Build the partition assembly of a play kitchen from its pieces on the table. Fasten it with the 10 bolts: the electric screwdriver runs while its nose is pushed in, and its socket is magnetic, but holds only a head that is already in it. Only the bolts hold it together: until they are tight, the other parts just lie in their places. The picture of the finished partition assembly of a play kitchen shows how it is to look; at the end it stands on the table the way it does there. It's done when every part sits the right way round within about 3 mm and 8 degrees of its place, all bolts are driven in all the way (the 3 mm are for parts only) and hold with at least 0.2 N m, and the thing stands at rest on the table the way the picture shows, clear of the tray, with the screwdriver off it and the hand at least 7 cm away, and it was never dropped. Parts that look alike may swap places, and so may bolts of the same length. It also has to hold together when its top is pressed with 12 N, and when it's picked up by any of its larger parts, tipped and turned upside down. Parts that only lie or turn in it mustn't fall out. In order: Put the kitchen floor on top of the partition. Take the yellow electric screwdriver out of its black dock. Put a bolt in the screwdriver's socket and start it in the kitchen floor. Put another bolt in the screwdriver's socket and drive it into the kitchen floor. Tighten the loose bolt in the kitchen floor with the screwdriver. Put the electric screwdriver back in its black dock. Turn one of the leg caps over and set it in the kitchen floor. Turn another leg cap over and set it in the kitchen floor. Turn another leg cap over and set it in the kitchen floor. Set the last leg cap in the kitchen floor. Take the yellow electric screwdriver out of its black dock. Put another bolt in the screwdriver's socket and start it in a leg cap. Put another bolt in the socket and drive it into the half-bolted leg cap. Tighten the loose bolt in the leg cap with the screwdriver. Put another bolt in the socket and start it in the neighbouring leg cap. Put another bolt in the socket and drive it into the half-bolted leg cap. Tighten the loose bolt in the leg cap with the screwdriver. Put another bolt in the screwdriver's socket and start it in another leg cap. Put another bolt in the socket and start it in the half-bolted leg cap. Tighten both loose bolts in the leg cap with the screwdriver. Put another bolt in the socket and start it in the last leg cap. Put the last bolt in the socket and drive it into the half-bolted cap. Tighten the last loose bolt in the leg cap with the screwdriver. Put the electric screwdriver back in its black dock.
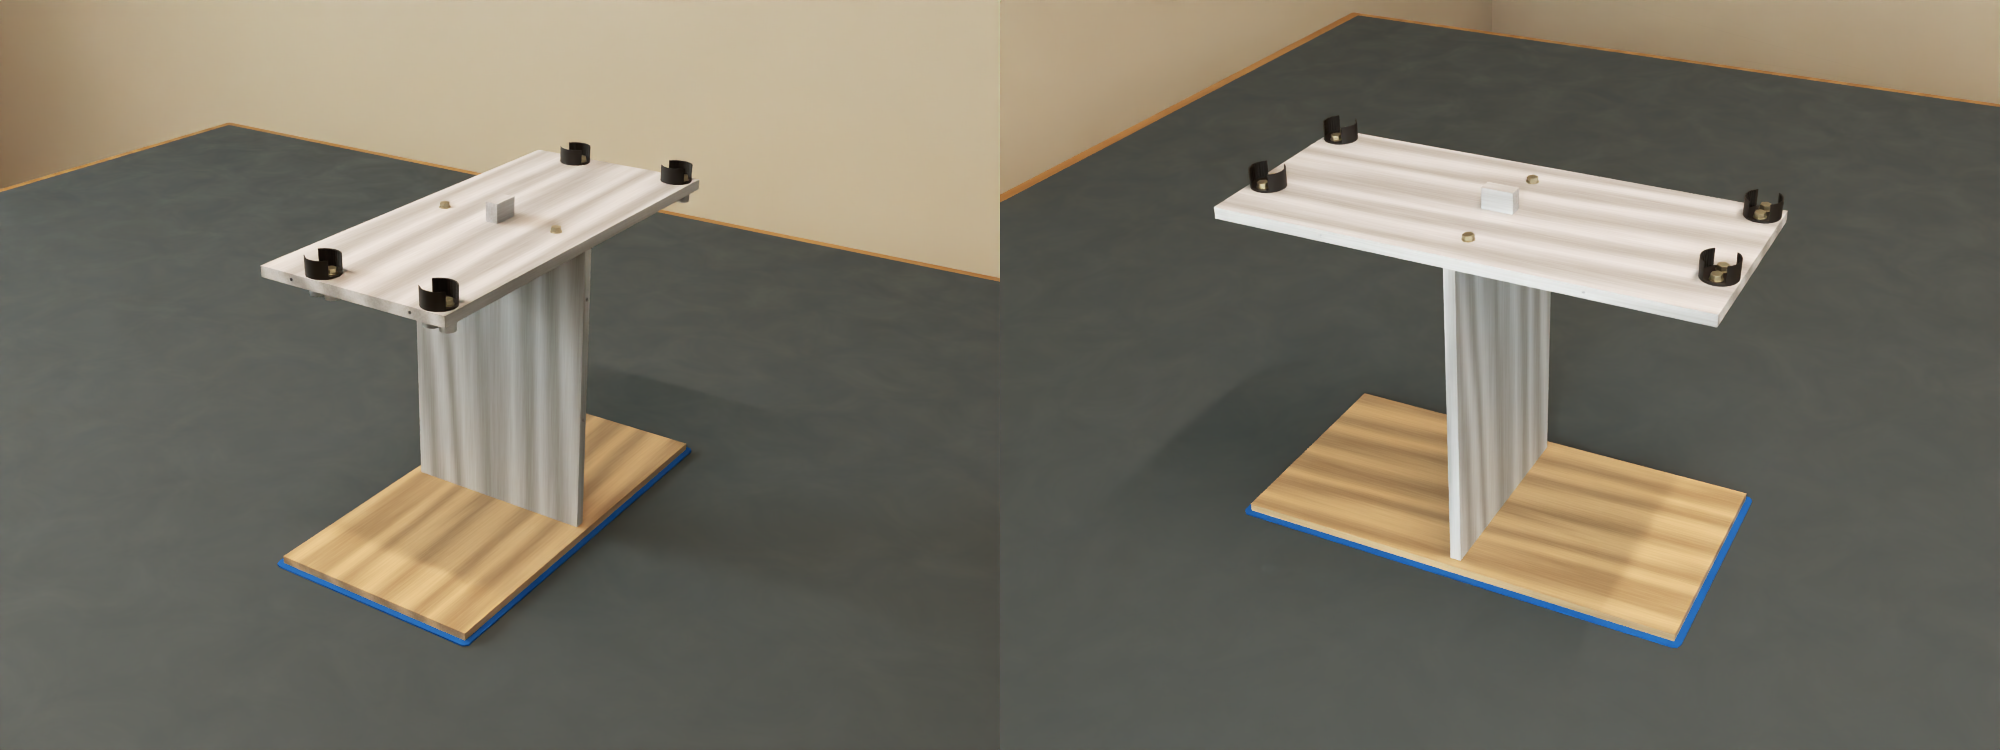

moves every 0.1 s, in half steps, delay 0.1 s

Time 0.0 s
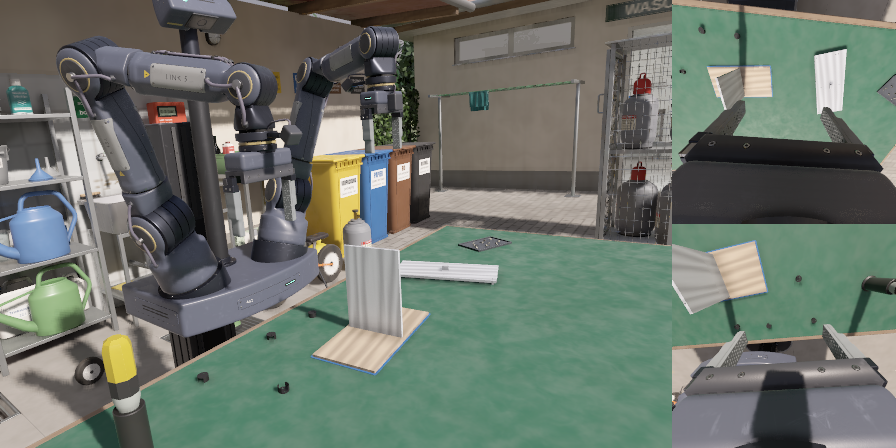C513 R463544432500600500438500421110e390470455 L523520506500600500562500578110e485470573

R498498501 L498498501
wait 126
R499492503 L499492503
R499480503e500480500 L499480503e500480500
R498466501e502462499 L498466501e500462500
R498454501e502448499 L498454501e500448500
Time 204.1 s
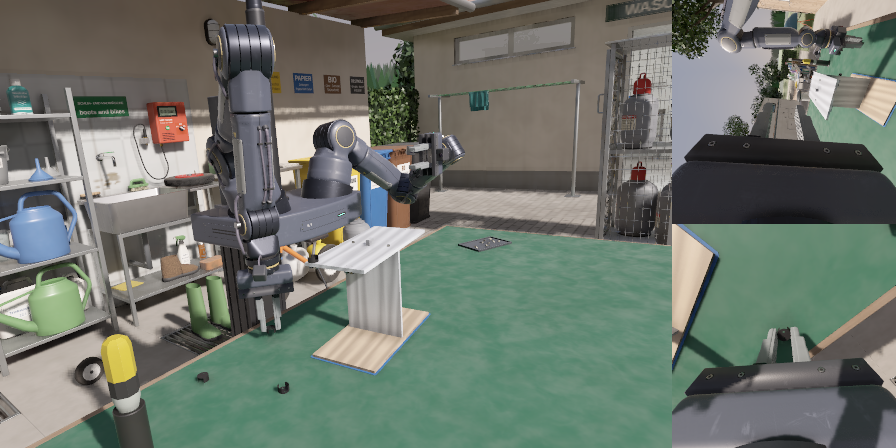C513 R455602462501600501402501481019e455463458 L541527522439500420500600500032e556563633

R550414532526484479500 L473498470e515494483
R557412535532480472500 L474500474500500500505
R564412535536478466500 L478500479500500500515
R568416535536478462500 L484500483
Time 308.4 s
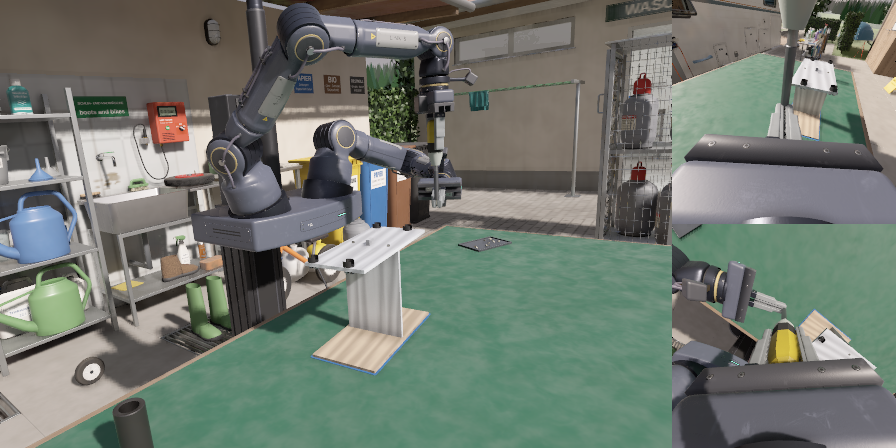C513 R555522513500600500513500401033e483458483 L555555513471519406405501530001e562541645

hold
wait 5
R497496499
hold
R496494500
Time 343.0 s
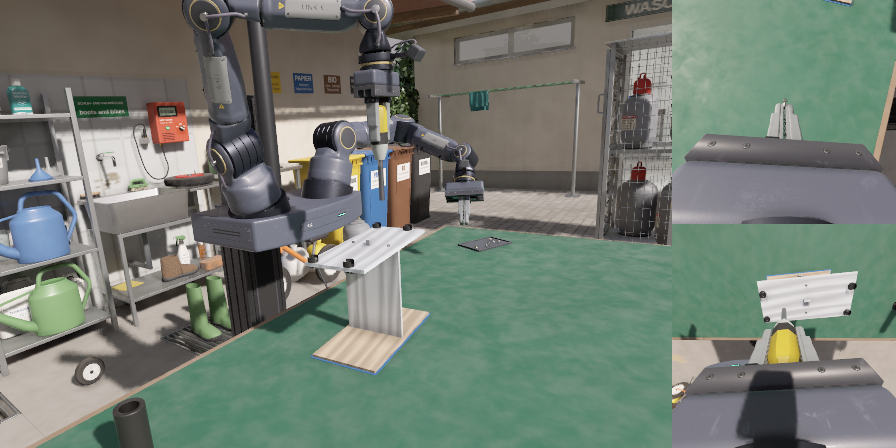C513 R522512477500600500452500412033e446445476 L583579558479573435406505535002e555516660

R569490575500460500500 L435460408459498517500
R568490572500462500500 L437460409457498517500
R571492573500460500500 L437456409457498517500
R568496572499462498500 L441454412459498517500
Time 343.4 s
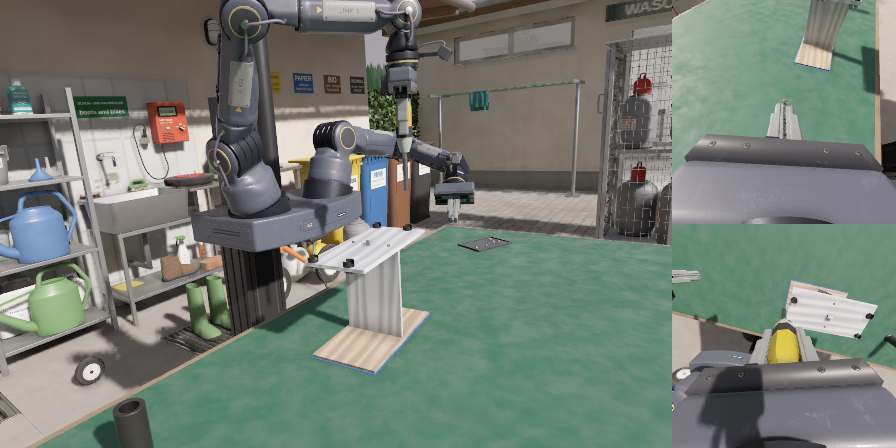C513 R537510492499600500479500402033e463449477 L570571539473547416405503532002e554533658

R566504572499466498500 L442452409463498515500
R560510564501474497500e575532521 L447452412470498512500
R543518547502484499500 L457454427481498508500
R528524532502490499500 L465458441489500505500
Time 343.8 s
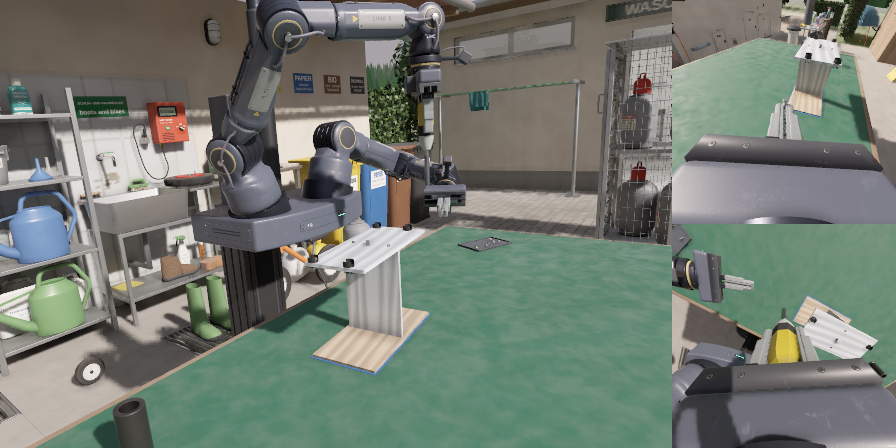C513 R551512507500600500502500400033e478455482 L559561520470523407405501531002e557546649

R511526517 L477466460
R501524508 L486474476
R496514502 L493484488
hold
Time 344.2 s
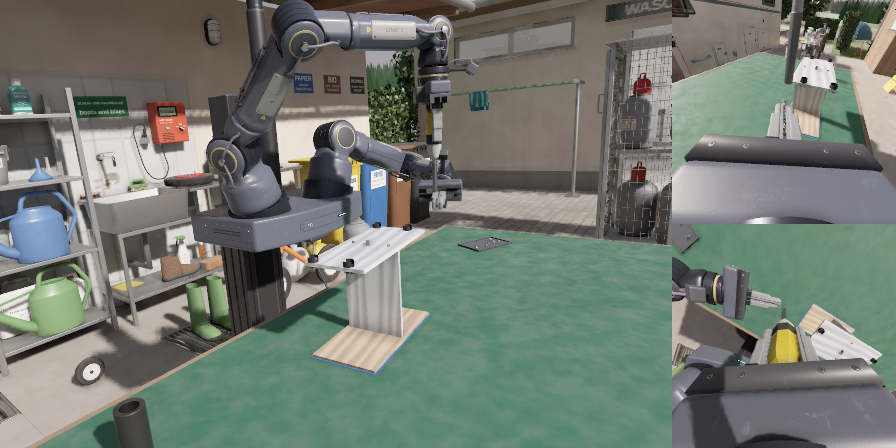C513 R554518510500600500504501400033e480457482 L555555513470520407405500531002e561543644

hold
L498500501
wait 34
R498498501
R500498504
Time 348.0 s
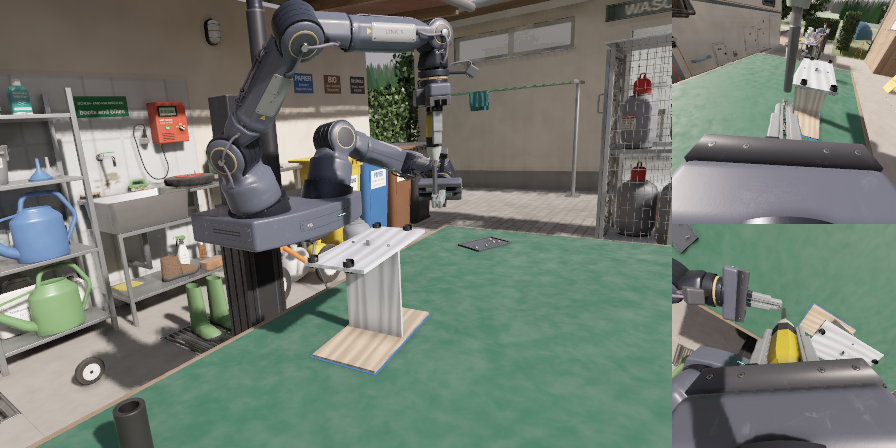C513 R554518510500600501504501400033e480457482 L555555512470520407405500531002e561543644

R501500508
R502502510
R501504508
R500504504
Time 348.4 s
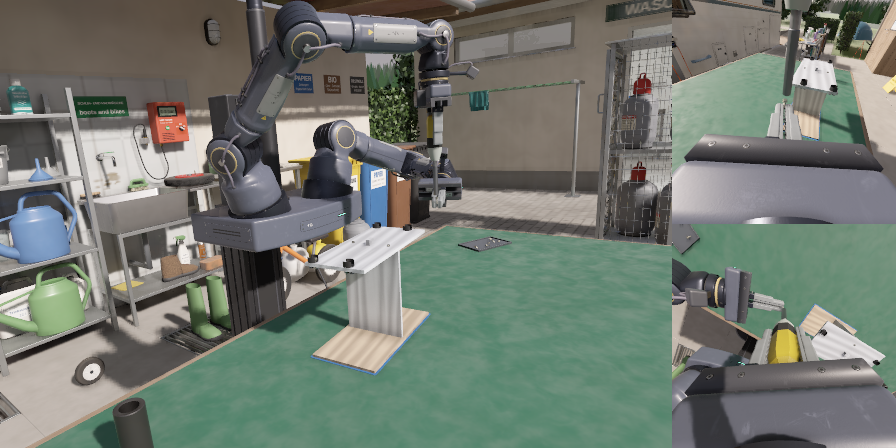C513 R555519512500600501504501400033e482457483 L555555512470520407405500531002e561543644

R499504503
R498502501
R497500499
hold
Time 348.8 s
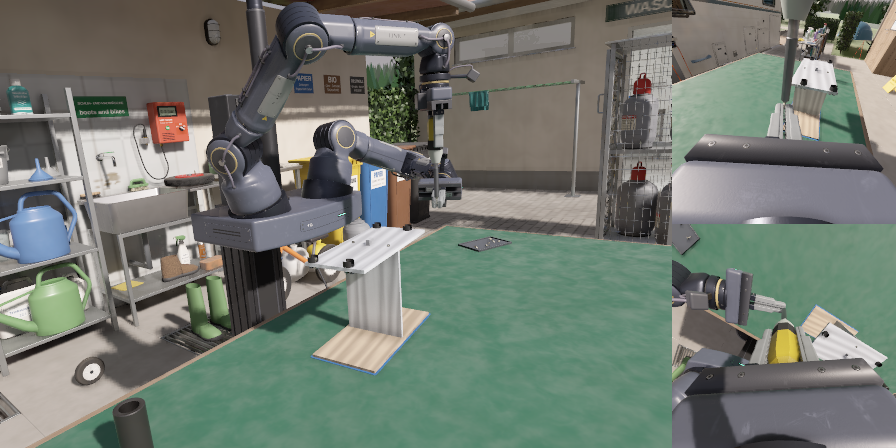C513 R555520512500600501504501400033e482458483 L555555512470520407405500531002e561543644

hold
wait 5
R496498502499504498500
R496498502499522498500
R498496501500540500500
